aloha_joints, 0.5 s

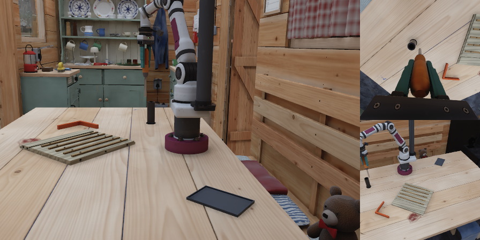R joints 69 21 79 -28 95 -56, 151 -389 1054, 1 1 -100, 67 74 1, 30. Camera 188 1221 1149, -13 -97 -22, -99 12 2
[1.208, 0.371, 1.381, -0.493, 1.663, -0.981, 0.37]

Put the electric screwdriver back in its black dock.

[1.282, 0.445, 1.409, -0.449, 1.526, -0.997, 0.01]
